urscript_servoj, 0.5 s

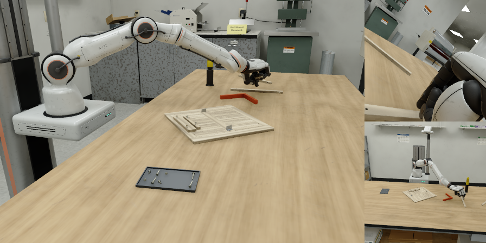R joints -32 62 54 85 33 -115, 771 607 802, 25 47 -85, 40 75 53, 0, tips 30 62 114, 24 68 177, 9 61 105, -14 57 94, -31 55 84. Torso joints 380. Base. Camera 857 -989 1167, -28 90 -34, 96 29 -1
servoj([-0.5499, 1.0890, 0.9346, 1.4915, 0.5738, -1.9989])
rq_move(255)
set_thumb([0.030, 0.062, 0.114])
set_index([0.024, 0.068, 0.177])
set_middle([0.009, 0.061, 0.105])
set_ring([-0.014, 0.057, 0.094])
set_little([-0.031, 0.055, 0.084])
set_torso([0.380])
set_base([0.000, 0.000, 0.0000])

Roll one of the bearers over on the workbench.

servoj([-0.5496, 1.1074, 0.9307, 1.5175, 0.5755, -2.0296])
rq_move(254)
set_thumb([0.030, 0.063, 0.114])
set_index([0.025, 0.068, 0.177])
set_middle([0.009, 0.062, 0.104])
set_ring([-0.014, 0.057, 0.093])
